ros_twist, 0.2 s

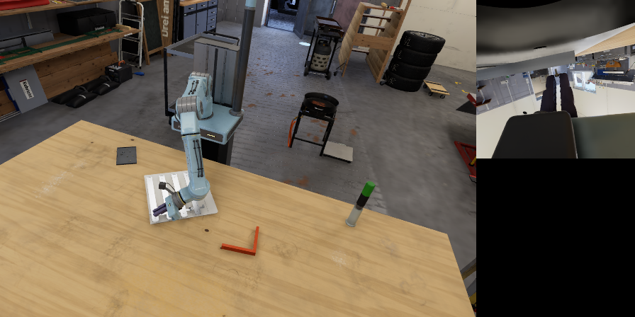R 716 125 802, 54 -68 -49, 79 62 0, 6. Base. Camera 1410 596 1691, -79 -19 -58, -32 94 12

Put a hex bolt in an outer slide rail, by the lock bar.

twist: {linear: {x: 0.002, y: -0.003, z: -0.010}, angular: {x: 0.00, y: 0.00, z: 0.00}}
gripper: {position: 0.007}
cmd_vel: {linear: {x: 0.000, y: 0.000}, angular: {z: 0.00}}
